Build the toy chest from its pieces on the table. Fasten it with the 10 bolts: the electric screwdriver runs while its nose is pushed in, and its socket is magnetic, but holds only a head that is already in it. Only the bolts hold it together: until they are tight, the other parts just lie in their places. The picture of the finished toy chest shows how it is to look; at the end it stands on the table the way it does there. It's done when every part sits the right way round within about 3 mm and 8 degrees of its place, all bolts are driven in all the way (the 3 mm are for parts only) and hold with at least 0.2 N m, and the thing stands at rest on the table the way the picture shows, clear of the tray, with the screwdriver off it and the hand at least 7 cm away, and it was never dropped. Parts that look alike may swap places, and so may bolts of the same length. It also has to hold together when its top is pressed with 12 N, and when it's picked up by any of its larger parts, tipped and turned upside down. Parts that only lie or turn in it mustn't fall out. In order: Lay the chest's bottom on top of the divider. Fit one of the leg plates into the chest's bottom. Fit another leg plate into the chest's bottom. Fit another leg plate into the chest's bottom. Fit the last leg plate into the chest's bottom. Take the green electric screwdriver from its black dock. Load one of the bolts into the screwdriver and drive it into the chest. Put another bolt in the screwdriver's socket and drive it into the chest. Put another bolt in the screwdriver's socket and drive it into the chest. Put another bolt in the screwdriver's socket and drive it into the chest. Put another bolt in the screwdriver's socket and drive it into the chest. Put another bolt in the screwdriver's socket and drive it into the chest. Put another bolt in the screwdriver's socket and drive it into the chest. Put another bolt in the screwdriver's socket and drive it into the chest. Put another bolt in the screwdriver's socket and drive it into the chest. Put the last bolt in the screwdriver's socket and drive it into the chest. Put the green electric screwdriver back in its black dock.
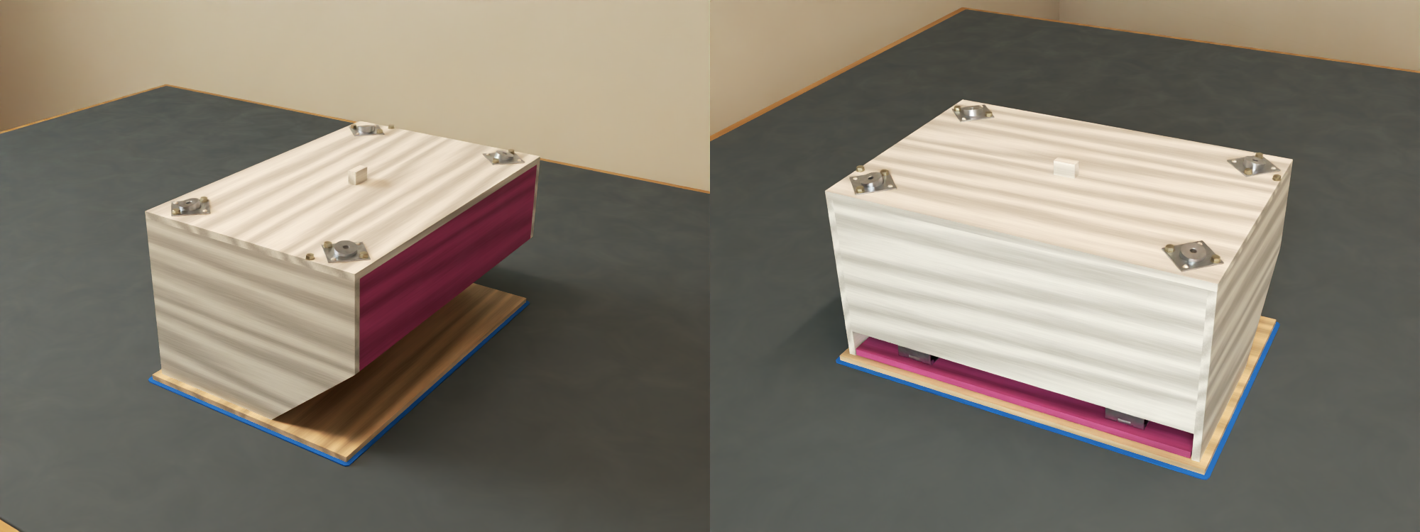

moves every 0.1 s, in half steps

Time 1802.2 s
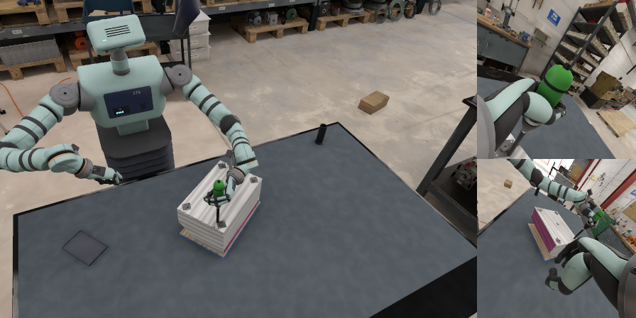C543 R403711440501598520600498506004t515527591i515552591m506537562e315693451 L485709421408523469467494594000t513466603i517461604m504463601e503713529

L500504502
hold
hold
hold
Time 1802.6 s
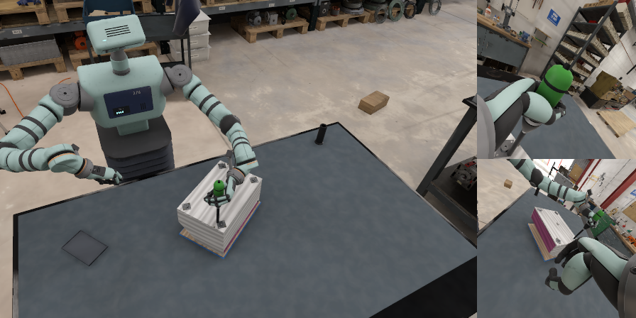C543 R403711440501598520600498506004t515527591i515552591m506537562e315693451 L485709421408523469467494594000t513466603i517461604m504463601e503713529

hold
hold
L498504502
hold
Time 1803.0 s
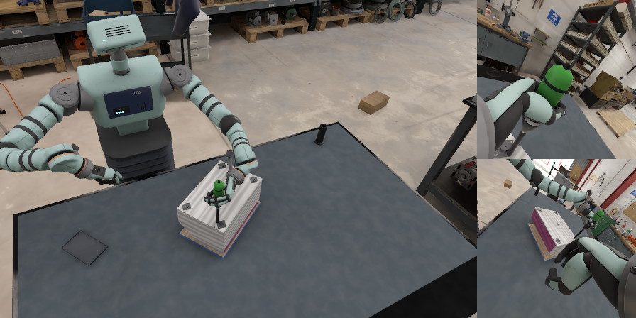C543 R403711440501598520600498506004t515527591i515552591m506537562e315693451 L485709421408523469467494594000t513466603i517461604m504463601e503713529

hold
L500504504
hold
L500504502
